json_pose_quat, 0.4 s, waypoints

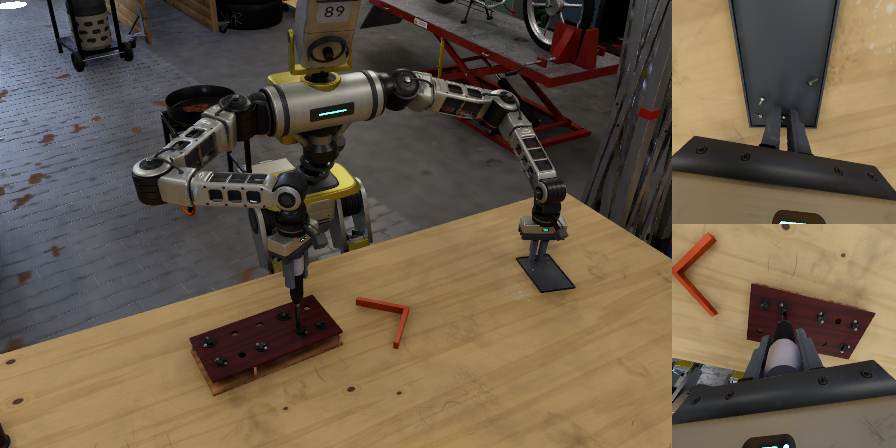R 425 -226 957, 3 2 -100, 50 -86 0, 34. L 398 476 775, -1 0 -100, -44 -90 0, 10. Base. Camera 1428 -606 1794, -76 36 -55, 42 91 0
{"right": {"position": [0.425, -0.226, 0.957], "rotation": [0.005, -0.965, -0.260, -0.015], "gripper": 0.034}, "left": {"position": [0.398, 0.476, 0.775], "rotation": [0.001, -0.975, 0.223, 0.004], "gripper": 0.010}, "base": [0.000, 0.000, 0.000]}

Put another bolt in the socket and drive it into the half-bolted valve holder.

{"right": {"position": [0.422, -0.227, 0.961], "rotation": [0.004, -0.965, -0.260, -0.016], "gripper": 0.000}, "left": {"position": [0.396, 0.476, 0.777], "rotation": [0.002, -0.975, 0.223, 0.001]}}
